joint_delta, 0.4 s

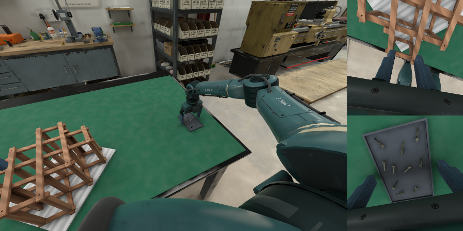R joints 81 40 -107 55 -82 66 11, 568 -365 26, 0 0 -100, 6 -100 0, 110. L joints 125 63 -116 114 -74 89 58, 401 289 273, 1 0 -100, 18 -98 0, 34. Torso joints 382. Base. Head -25 42. Camera 105 -35 556, 67 -31 -67, -43 -91 0

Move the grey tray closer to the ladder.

R486492502484501489493500 B500500500
